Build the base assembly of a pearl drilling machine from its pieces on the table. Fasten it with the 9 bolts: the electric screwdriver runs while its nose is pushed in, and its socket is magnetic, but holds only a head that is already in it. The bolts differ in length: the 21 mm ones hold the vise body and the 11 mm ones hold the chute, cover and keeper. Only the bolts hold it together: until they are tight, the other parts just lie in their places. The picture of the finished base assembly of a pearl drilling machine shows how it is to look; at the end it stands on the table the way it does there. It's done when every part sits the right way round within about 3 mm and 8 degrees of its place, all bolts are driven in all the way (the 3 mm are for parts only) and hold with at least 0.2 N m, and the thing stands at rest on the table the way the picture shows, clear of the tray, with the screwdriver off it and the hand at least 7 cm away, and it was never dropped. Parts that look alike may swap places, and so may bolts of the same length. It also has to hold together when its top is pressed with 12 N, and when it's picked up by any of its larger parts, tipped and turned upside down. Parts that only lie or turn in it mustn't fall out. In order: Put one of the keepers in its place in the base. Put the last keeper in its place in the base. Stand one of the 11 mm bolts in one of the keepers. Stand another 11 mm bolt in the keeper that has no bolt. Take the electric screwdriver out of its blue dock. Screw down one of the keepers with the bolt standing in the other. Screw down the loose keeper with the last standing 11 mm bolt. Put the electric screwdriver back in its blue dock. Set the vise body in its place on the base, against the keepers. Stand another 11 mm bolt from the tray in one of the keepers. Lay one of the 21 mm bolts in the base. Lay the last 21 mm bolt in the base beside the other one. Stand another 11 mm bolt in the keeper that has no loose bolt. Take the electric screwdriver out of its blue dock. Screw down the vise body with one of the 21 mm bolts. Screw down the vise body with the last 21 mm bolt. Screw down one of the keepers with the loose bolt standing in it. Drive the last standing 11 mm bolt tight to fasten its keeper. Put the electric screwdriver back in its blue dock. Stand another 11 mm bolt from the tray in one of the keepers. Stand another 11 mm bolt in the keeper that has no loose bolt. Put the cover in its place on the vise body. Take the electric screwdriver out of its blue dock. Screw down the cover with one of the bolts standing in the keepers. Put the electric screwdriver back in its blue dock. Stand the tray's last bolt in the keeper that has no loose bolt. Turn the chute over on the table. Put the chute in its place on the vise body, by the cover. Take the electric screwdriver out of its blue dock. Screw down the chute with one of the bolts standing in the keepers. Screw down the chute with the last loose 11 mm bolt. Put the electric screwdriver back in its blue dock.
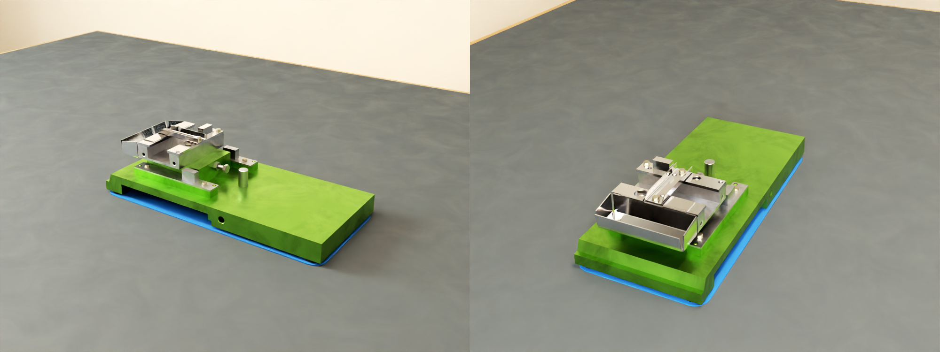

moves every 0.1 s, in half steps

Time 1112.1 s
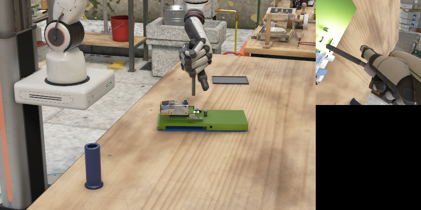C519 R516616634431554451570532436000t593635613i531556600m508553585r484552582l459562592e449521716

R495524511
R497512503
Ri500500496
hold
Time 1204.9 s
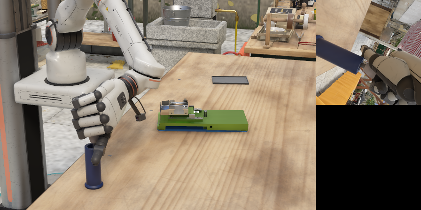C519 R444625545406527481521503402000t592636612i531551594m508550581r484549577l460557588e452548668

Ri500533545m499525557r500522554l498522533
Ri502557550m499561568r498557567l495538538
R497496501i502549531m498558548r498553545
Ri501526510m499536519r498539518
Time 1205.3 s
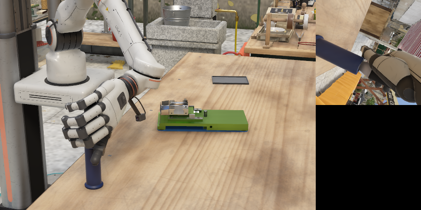C519 R444625545406527480521503402000t591636613i532606647m506607655r482602647l455593628e452548668

Ri501512502m501517505r499515504l499506502
Rm501510502
Rl500502500
Rt501500500i500501500
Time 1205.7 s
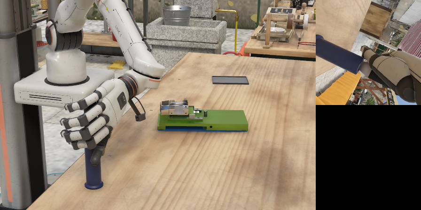C519 R444625545406527480521503402000t591636613i533614649m507619658r481611650l455597629e452548668

hold
hold
hold
Rt499500500
hold
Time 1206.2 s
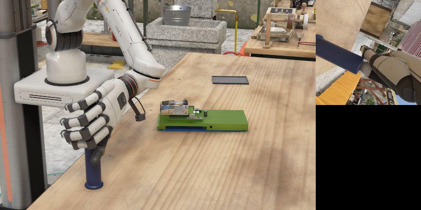C519 R444625545406527480521503402000t592636613i533614649m507619658r481611650l455598629e452548668

hold
Rt499500501
R508494501
R531488498
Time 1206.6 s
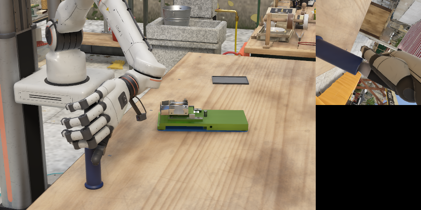C519 R446624545406527480521503402000t591636614i533614649m507619658r481611650l455598629e452548667

R552482496497498501500
R563480500497498503500t501500500
R563478505
R562478509497500503500
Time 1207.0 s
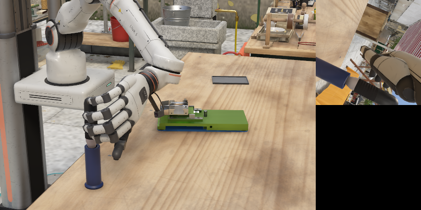C519 R459620544406526479522502402000t592636614i533614649m507619658r481611650l455598629e458552667

R559480510t500500499
R560480512
R557480513
R557478513
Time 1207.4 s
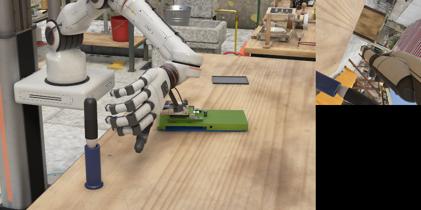C519 R472616546405525479522501402000t592636613i533614649m507619658r481611650l455598629e464556668

R552480511
R541480511
R527486507
R511492505
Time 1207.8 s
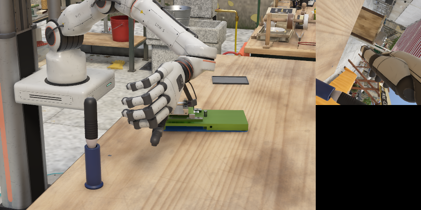C519 R480613548405525479522501402000t592636613i533614649m507619658r481611650l455598629e468560669

hold
hold
hold
hold
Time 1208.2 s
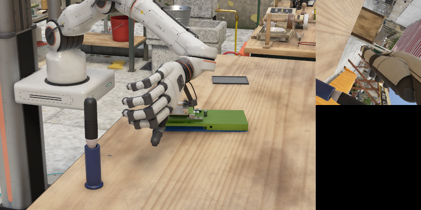C519 R480613548405525479522501402000t592636613i533614649m507619658r481611650l455598629e468560669

hold
hold
hold
hold
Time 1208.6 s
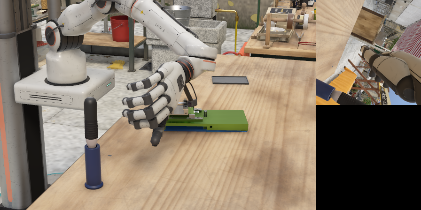C519 R480613548405525479522501402000t592636613i533614649m507619658r481611650l455598629e468560669

hold
hold
R499496502
done
